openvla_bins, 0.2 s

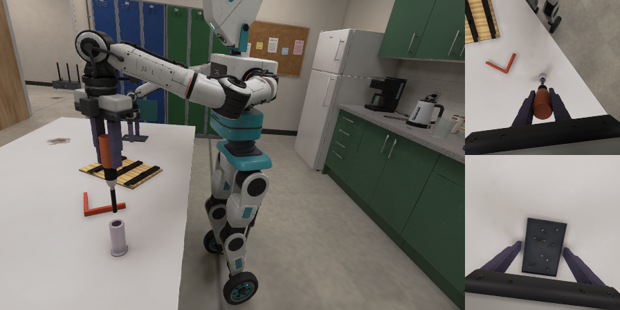R -623 -115 1527, -10 91 40, -6 -41 91, 110. L -306 13 597, -10 91 40, 91 25 -33, 35. Base. Camera 578, 11 -91 -40

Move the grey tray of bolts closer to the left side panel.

128 128 128 128 128 128 208 128 128 128 128 128 128 50 128 128 128
